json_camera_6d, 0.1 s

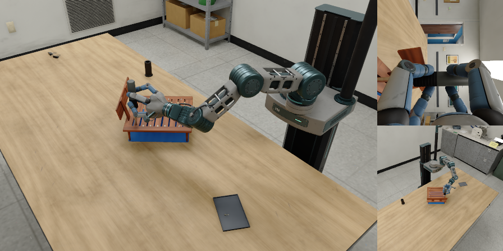R -224 -117 1403, -86 -33 40, 38 -92 5, 41, tips 0 -31 156, 32 0 156, 0 30 156, -29 0 156. Base. Camera 1746, 0 -79 -61
{"arm": {"position": [-0.224, -0.117, 1.403], "rotation": [-0.353, -0.194, -0.915, 0.377, -0.925, 0.051], "gripper": 0.041, "thumb": [0.000, -0.031, 0.156], "index": [0.032, 0.000, 0.156], "middle": [0.000, 0.030, 0.156], "ring": [-0.029, 0.000, 0.156]}, "base": [0.000, 0.000, 0.000]}

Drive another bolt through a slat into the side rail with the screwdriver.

{"arm": {"position": [-0.224, -0.113, 1.406], "rotation": [-0.356, -0.195, -0.914, 0.373, -0.926, 0.052], "gripper": 0.026, "thumb": [-0.002, -0.004, 0.143], "index": [0.006, -0.012, 0.144], "middle": [-0.012, 0.003, 0.142], "ring": [0.009, -0.010, 0.131]}, "base": [0.000, 0.000, 0.000]}
